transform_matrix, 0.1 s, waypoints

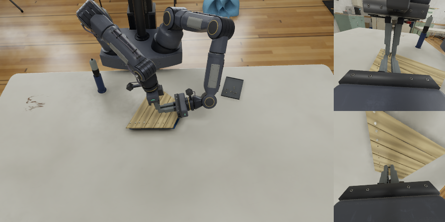R 523 102 112, -1 15 -99, -100 -9 0, 6. L 523 115 88, 8 -99 -15, -100 -8 0, 9. Base. Camera 1290 173 1011, -63 -2 -77, 1 100 -4
right matrix: 0.089 -0.996 -0.012 0.523 -0.984 -0.089 0.153 0.102 -0.153 -0.002 -0.988 0.112; gripper: 0.006
left matrix: 0.014 -0.997 0.082 0.523 -0.148 -0.083 -0.985 0.115 0.989 0.002 -0.149 0.088; gripper: 0.009
base: 0.000 0.000 0.000

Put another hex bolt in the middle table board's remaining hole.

right matrix: 0.095 -0.995 -0.011 0.525 -0.985 -0.095 0.144 0.100 -0.144 -0.003 -0.990 0.112; gripper: 0.000
left matrix: 0.014 -0.996 0.085 0.513 -0.153 -0.086 -0.985 0.155 0.988 0.001 -0.153 0.088; gripper: 0.010
